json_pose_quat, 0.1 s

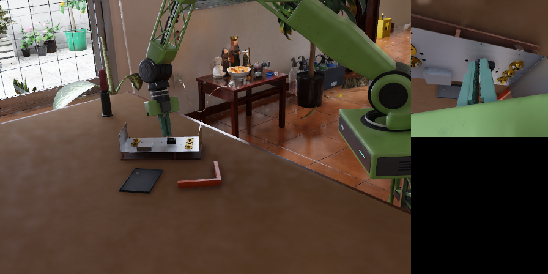R 767 -193 42, -12 30 -95, -90 -44 -2, 6. Base. Camera 624 1420 725, 0 -92 -39, -100 1 -4
{"arm": {"position": [0.767, -0.193, 0.042], "rotation": [0.096, -0.838, 0.521, 0.132], "gripper": 0.006}, "base": [0.000, 0.000, 0.000]}

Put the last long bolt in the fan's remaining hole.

{"arm": {"position": [0.768, -0.192, 0.040], "gripper": 0.000}}
